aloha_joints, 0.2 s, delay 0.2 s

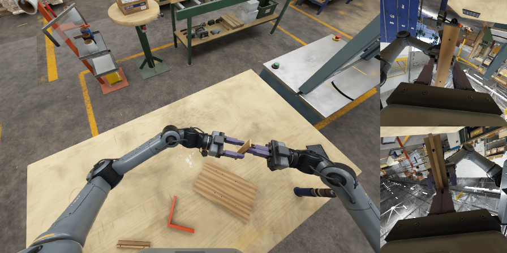R joints -30 58 18 122 -39 47 50, 358 -229 306, 23 97 2, -97 23 12, 5. L joints 40 17 -61 99 -39 17 48, 361 -201 281, -22 -97 -2, 97 -22 -12, 46. Torso joints 427. Base. Head 0 64. Camera 222 0 779, 44 0 -90, 0 -100 0
[0.694, 0.296, -1.064, 1.723, -0.677, 0.303, 0.842, 0.49, -0.522, 1.017, 0.316, 2.137, -0.685, 0.813, 0.875, 0.05, 0.427, 0.000, 0.000, 0.000, 0.002, 1.118]

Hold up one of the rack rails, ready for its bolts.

[0.694, 0.296, -1.064, 1.723, -0.677, 0.303, 0.842, 0.09, -0.522, 1.017, 0.316, 2.137, -0.685, 0.813, 0.875, 0.00, 0.427, 0.000, 0.000, 0.000, 0.004, 1.118]
